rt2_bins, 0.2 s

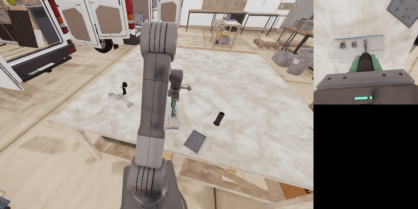R 517 -212 158, 0 -1 -100, -98 18 0, 32. Base. Camera -87 -12 736, 73 -10 -68, -13 -99 0

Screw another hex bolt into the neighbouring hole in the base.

0 128 128 130 128 128 128 202 128 128 128
